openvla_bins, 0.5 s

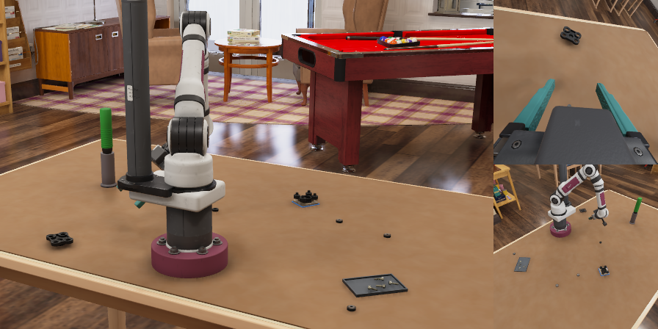R -289 74 1921, -69 70 -16, -63 -48 61, 73. Camera 701, 1 -96 -28

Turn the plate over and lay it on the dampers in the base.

63 156 74 93 153 122 234
